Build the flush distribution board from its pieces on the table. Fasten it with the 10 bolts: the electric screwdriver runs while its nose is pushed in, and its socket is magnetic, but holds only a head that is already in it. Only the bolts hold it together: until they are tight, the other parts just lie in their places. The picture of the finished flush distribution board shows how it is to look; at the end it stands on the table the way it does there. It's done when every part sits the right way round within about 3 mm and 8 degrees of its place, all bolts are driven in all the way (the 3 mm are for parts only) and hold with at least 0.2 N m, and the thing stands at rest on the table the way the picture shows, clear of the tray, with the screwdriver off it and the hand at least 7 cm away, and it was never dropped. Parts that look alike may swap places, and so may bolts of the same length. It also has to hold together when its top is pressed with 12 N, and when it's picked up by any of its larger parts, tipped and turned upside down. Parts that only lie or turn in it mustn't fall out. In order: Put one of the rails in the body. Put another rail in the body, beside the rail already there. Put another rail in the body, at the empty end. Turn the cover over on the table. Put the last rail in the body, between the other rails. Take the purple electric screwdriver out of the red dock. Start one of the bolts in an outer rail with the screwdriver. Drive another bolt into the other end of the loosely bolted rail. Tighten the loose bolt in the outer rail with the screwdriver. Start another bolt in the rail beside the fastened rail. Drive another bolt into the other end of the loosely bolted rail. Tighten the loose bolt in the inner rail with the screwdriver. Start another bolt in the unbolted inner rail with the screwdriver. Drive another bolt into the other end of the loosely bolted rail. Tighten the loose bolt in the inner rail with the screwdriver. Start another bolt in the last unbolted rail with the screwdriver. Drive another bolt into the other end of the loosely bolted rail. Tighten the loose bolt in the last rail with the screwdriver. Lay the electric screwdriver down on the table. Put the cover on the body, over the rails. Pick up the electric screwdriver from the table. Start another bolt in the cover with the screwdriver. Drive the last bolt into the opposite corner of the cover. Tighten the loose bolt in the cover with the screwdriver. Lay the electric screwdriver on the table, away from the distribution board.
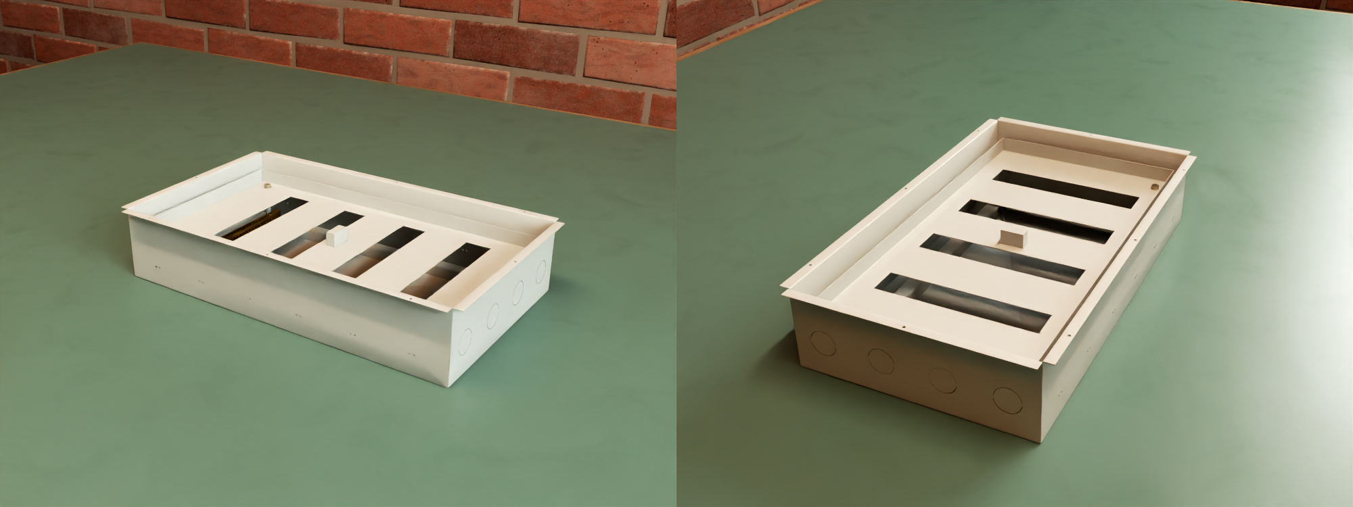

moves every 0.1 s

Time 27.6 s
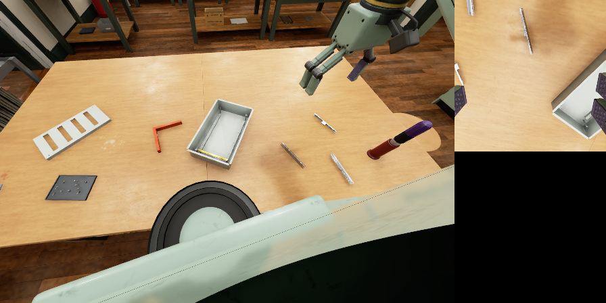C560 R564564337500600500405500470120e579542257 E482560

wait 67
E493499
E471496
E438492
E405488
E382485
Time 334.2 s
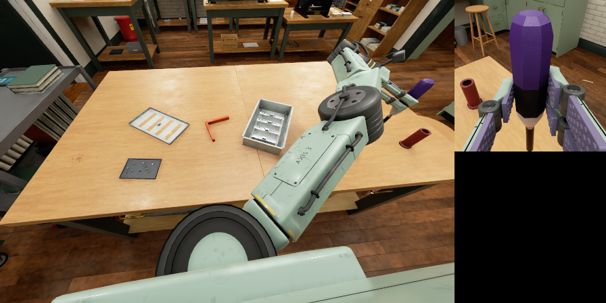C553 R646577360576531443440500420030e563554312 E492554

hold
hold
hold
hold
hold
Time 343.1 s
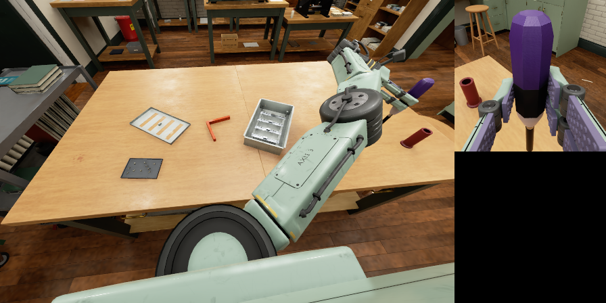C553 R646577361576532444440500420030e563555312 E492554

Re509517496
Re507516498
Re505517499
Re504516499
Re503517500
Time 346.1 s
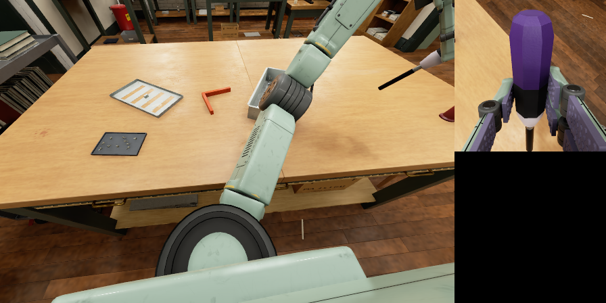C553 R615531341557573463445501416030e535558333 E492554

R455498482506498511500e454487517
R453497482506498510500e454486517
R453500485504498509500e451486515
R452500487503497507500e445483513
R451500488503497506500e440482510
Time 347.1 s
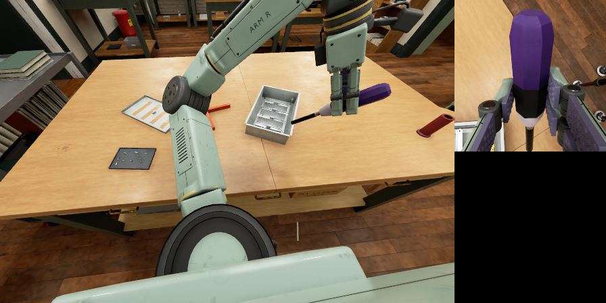C553 R565556326543588479456500410030e474564339 E492554

R447499490500496501500e427472476
R446498491501495501500e427471468
R447498491501495502500e431470460
R447499490501495502500e434469452
R447499490501496502500e442477449
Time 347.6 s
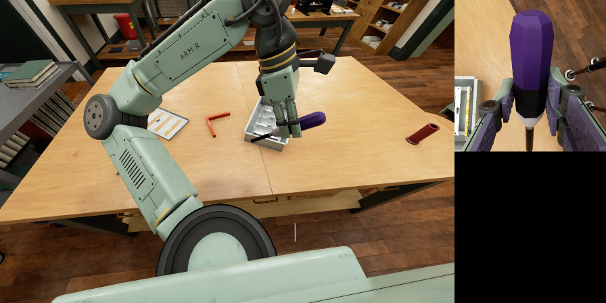C553 R538569321542589483464500407030e439563319 E492554

R446499490501496502500e448483445
R446499491500496502500e457495447
R447499491500496502500e465502447
R446500491501496502500e470503444
R446500491501495502500e474506445
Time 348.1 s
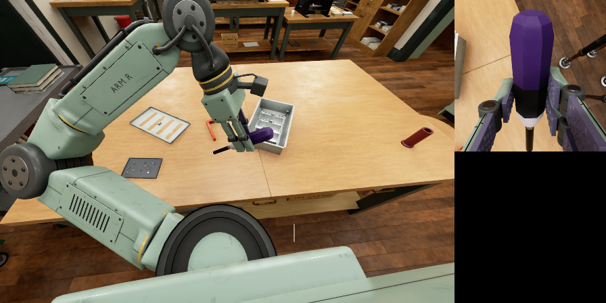C553 R510575315541590487471500404030e417566290 E492554

R447499491501495502500e478502442
R448501491501496502500e484503443
R447502490501496503500e488500439
R448504490500496502500e493499439
R448505490500496502500e498491435
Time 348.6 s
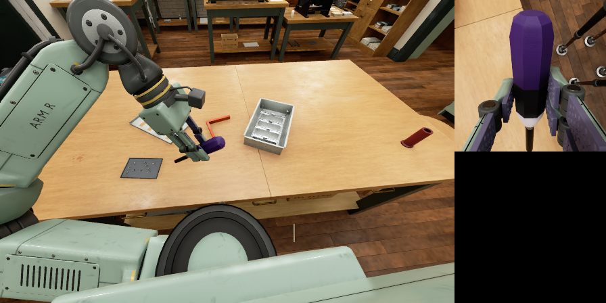C553 R483577310540591491479500402030e409567259 E492554

R449507491501496502500e503485435
R449509492501495502500e507486442
R451513493500496502500e510487449
R451516494500496502500e514485454
R450517493500496502500e514486459
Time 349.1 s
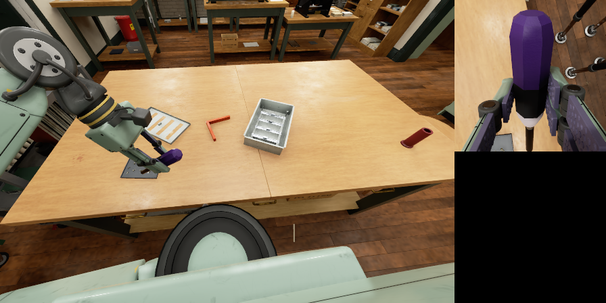C553 R457584306538592494486499401030e413561230 E492554

R450521492501496502500e513490466
R452525493501496501500e512490471
R453528493500496501500e509498479
R452528493500496501500e507501485
R452527492500497501500e506499488
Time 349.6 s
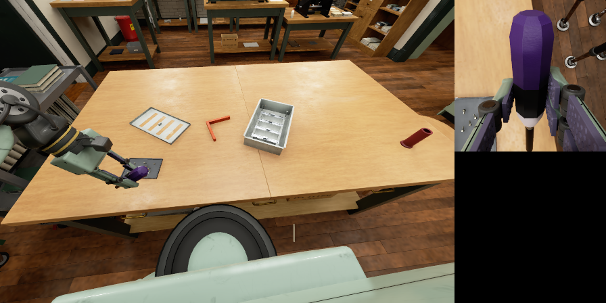C553 R432599302539592497493500400030e418560216 E492554

R452527492500497501500
R455526492500497502500e500511495
R459525493500497501500
R467520494500497501500
R476514496
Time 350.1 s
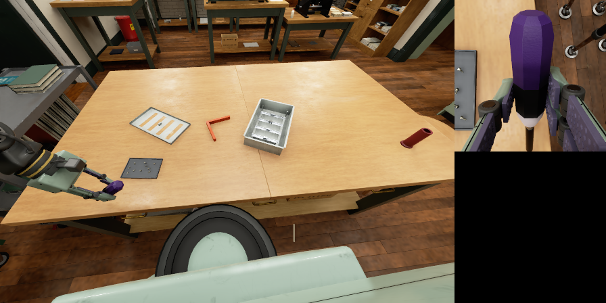C553 R411612297539592499499500400030e418565214 E492554

R487506499
Re500498500
hold
hold
hold
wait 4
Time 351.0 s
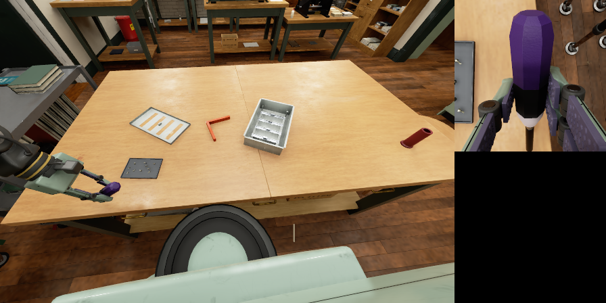C553 R409613297538593499499500400030e418566214 E492554

hold
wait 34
R501500504500498501500
R505501516500492502500
R510502532500485504500e495492513
R514502551499477507500
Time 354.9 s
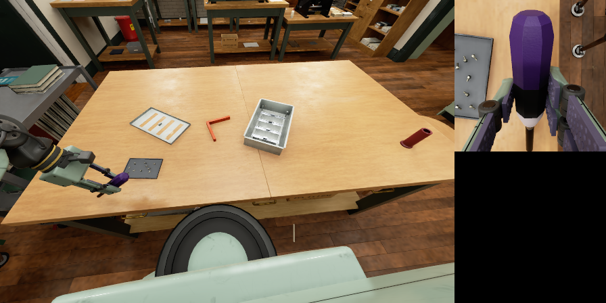C553 R412614307533594504514499401030e417565217 E492554

R515502566499471508500e489480537
R514503575497467509500
R512504578496465509500
R508505579496464509500e495475571
R503506572496467508500
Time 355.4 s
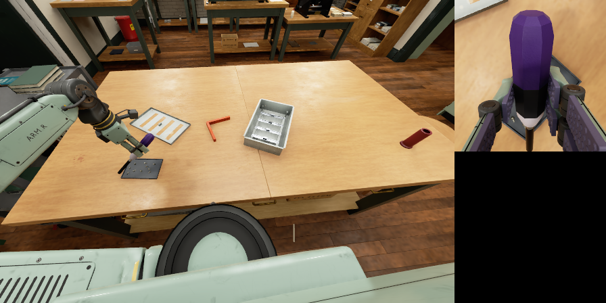C553 R418617346513599510568498427030e412554245 E492554

R500510559496472507500
R499515539497480505500
R499518519e502502522
R499517505500497501500
R499509499
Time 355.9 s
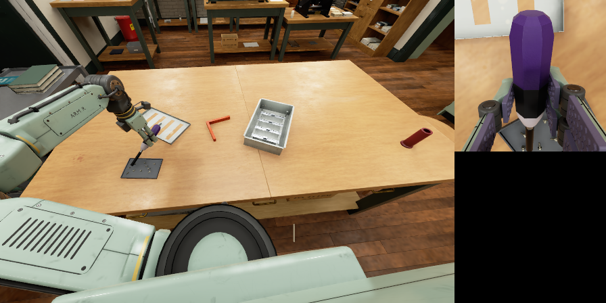C553 R417625360506599508584500445030e413552265 E492554

hold
R500499500
hold
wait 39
R500499498
R500499496
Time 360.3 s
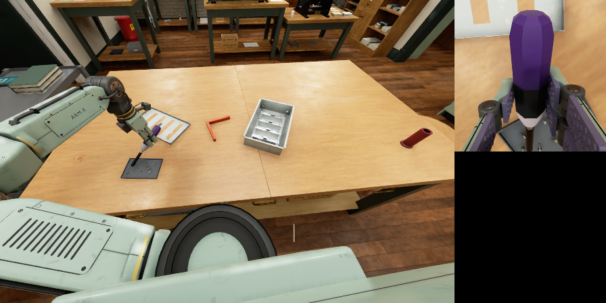C553 R418625360506599508583500445030e412553265 E492554

R500500494
R499500494
R497501495
R497501496
R497501496
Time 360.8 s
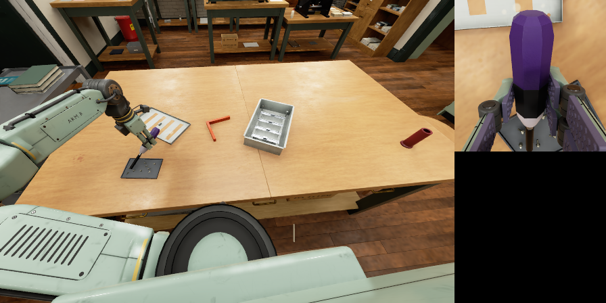C553 R417626357506599508584500445030e412553262 E492554

R497501496
R498501496
R499501497
R499501498
R499501499
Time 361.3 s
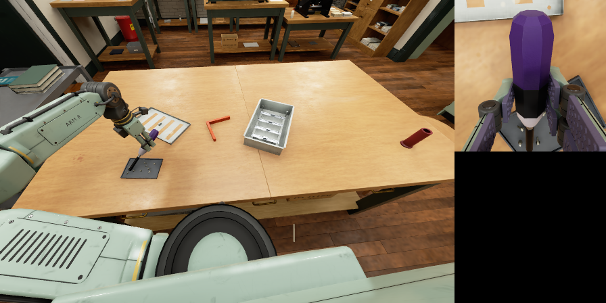C553 R416627355506599508584500445030e412554260 E492554

R499501499
R500501500
R500499500
hold
hold
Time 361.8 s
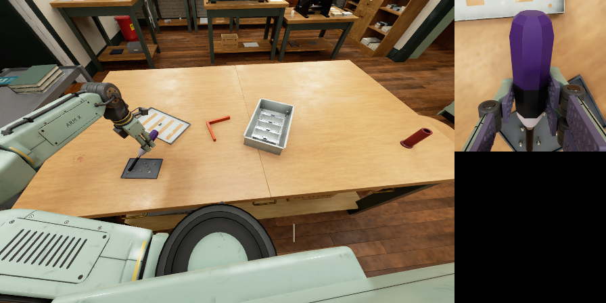C553 R415627355506600508584500445030e412554260 E492554

hold
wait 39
R500499499
R499499497
R497500495
R496500493
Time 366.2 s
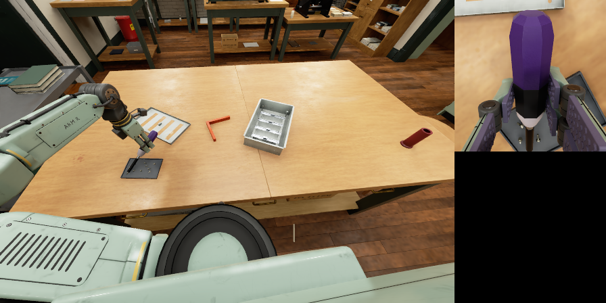C553 R415627354505600508584500445030e412554259 E492554

R496500493
R495500492
R496500492501501499500
R502500492501506499500
R508500491500512499500
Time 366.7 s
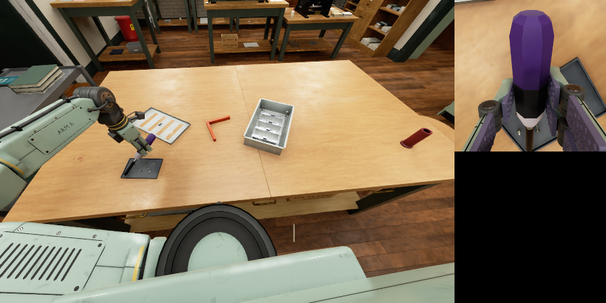C553 R414628350506600508580500440030e411554255 E492554

R511500489500515500500
R511500488501515499500
R509499488501514499500e500500489
R507499489500513499500
R508499489500514499500
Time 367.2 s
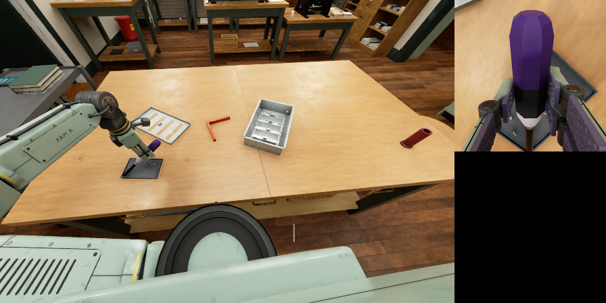C553 R419628343508600506561500421030e411555250 E492554

R509499488500515499500
R509499486500515500500
R509500485500515500500
R507500485500514500500
R505499488500511499500
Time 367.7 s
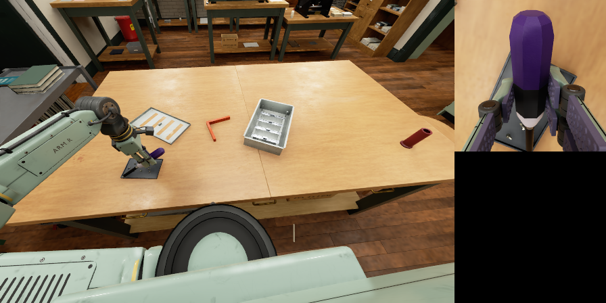C553 R423628336509600504538500408030e411556245 E492554

R503499492500506499500
Re501497499
hold
hold
hold
R499500499
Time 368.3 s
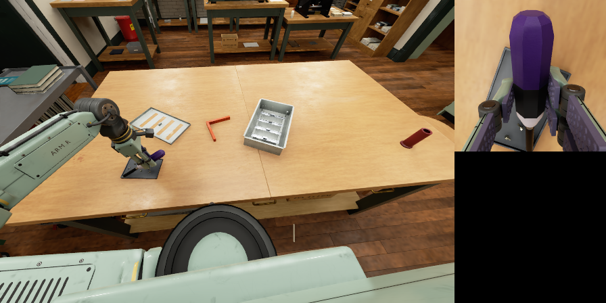C553 R424628335509599504535500406030e411556243 E492554

R498500498500500500500
R497501497
hold
R497501498
R496501498499499499500
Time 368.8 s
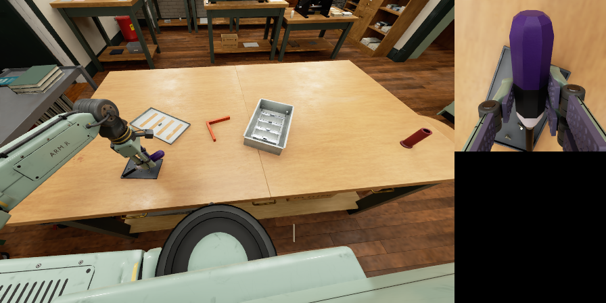C553 R423628335509599504534501406030e411556242 E492554

hold
R497501498499500500500
R497501497
R497501496499501500500
R497501495
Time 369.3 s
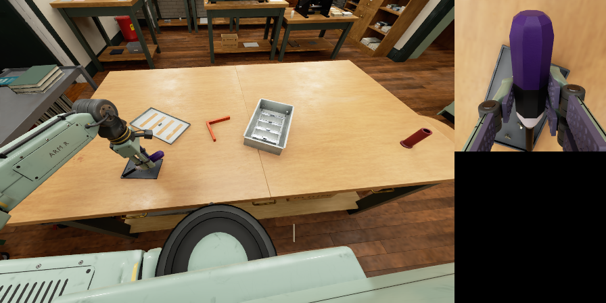C553 R423628334510599504532501405030e411557242 E492554

R497501495499501500500
R497501495499501500500
R497501495499501500500
R497501495499501500500
R497501496499501500500
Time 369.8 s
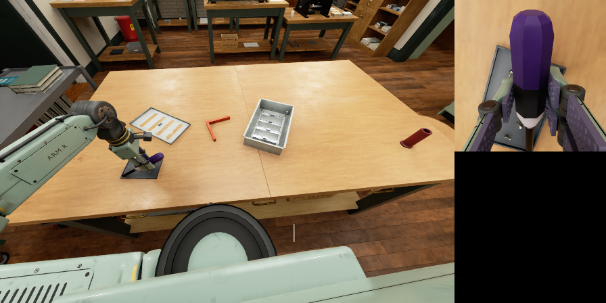C553 R423628332510599504528501404030e411557240 E492554

R497500496
hold
hold
hold
hold
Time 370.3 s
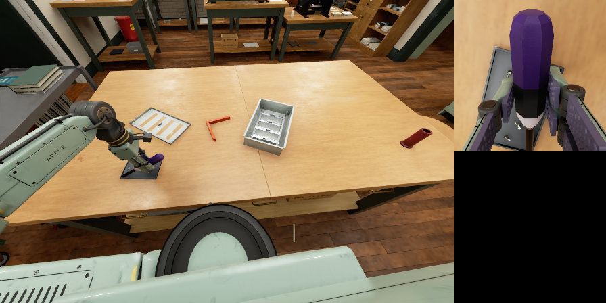C553 R423628332510599503527501404030e411557240 E492554

hold
R498500501499496501500
R499498507499491501500
R503496509499491500500
R509493509
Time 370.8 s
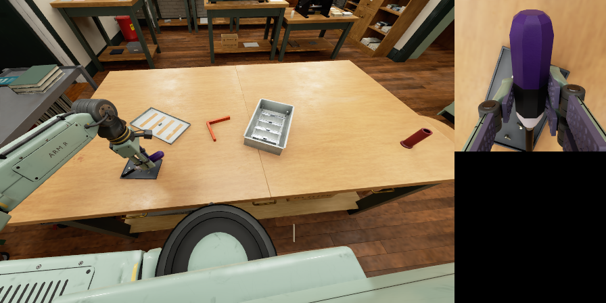C553 R423627334510599503534500406030e411557242 E492554

R514492508
R516493509e501492511
R512496507
hold
R501498501500499500500
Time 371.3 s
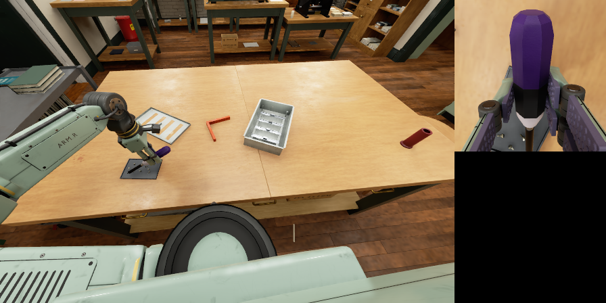C553 R429625338510599503535500406030e411554246 E492554

R500498500
hold
hold
hold
hold
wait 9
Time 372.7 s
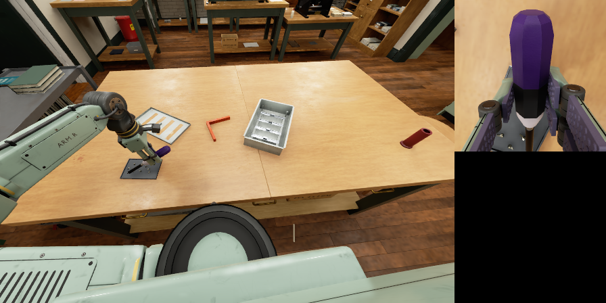C553 R429625338510599503536500407030e411554246 E492554

hold
hold
hold
hold
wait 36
R502493501
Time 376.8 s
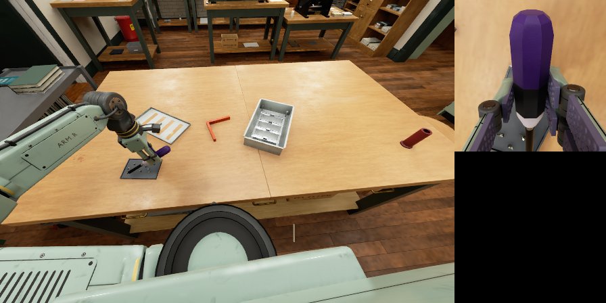C553 R429625338510599503536500407030e411554246 E492554

R506485502
R517481506502501496500
R530481511503501492500
R539482515504501489500e499504509
R541482516504501488500
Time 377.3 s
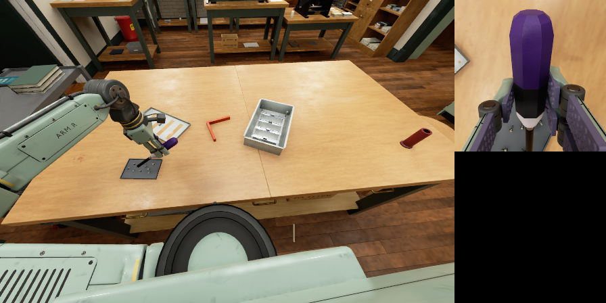C553 R440617342519598507535500406030e412554249 E492554

R542481516505501487500
R540481515505502487500
R540482515505502487500e497509512
R540483515504501487500
R539484514504501487500
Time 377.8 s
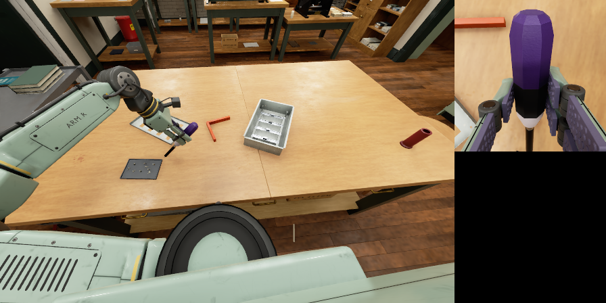C553 R462608350541590514532500405030e410559256 E492554

R539485514504501487500
R538484515505501488500e499512515
R538485516505501488500
R537486515504501487500
R537486515504501487500e500516518
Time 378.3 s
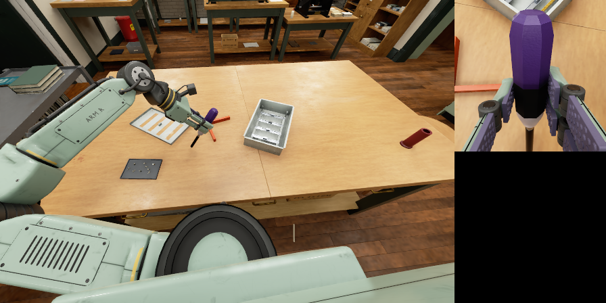C553 R482600358561577519530500405030e410566265 E492554

R537487516504501487500
R537487516504501487500
R536488516504501487500e503517521
R536489516504501487500
R536490515504501487500
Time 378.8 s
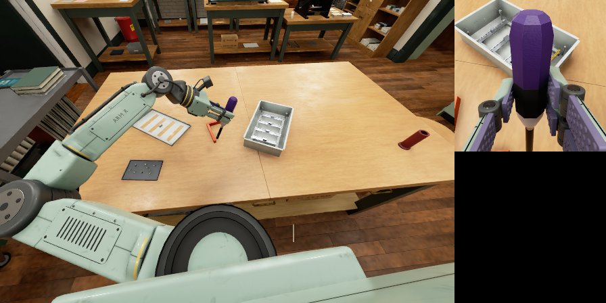C553 R502596367577560522528499404030e411578276 E492554

R535491515504501487500
R535490516504501487500e508520522
R535491516504501487500
R534492516504501488500
R532493515504501489500
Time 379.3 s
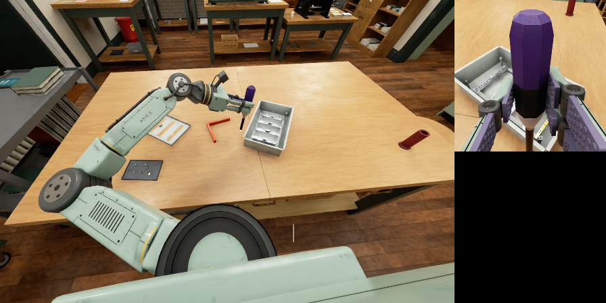C553 R521591375589539523526499403030e416589288 E492554

R525496511503500491500
R515500506502500494500e505512509
R507501503501500497500
hold
hold
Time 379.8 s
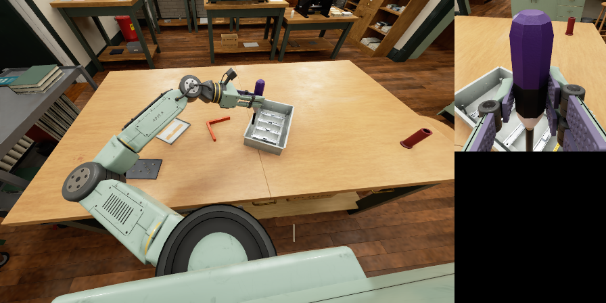C553 R529588378592530524525500403030e419592293 E492554

hold
hold
hold
hold
hold
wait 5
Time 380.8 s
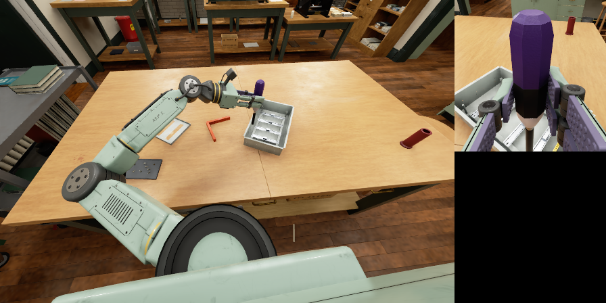C553 R528589378592530524525500403030e419592293 E492554

hold
hold
hold
hold
hold
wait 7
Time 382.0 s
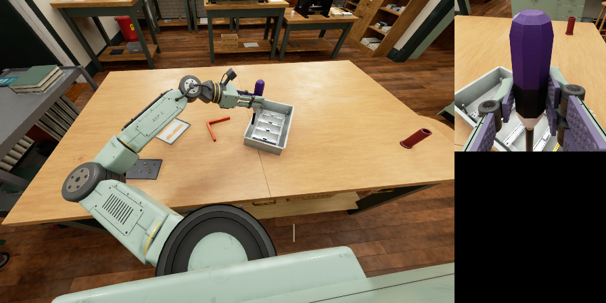C553 R528589378592530524525500403030e419592293 E492554

hold
hold
hold
hold
hold
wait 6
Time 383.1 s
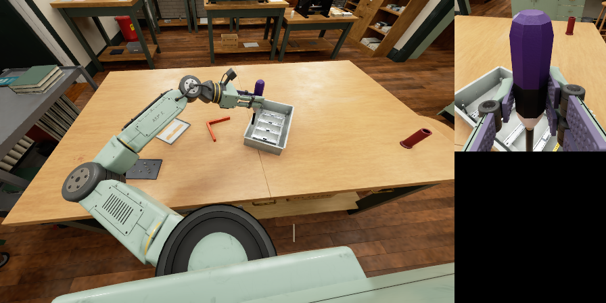C553 R528589378592530524525500403030e419592293 E492554

hold
hold
hold
hold
hold
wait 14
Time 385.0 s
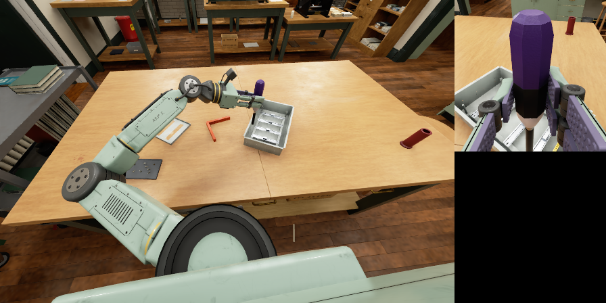C553 R528589378592530524525500403030e419592293 E492554

hold
hold
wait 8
R500500500
R503504501500500499500
R506509502
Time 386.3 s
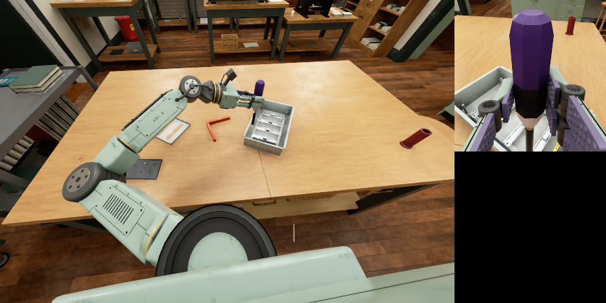C553 R529589379592530524525500403030e419593294 E492554

R507516502
R505523502
R502523501
R500517500
R499509499
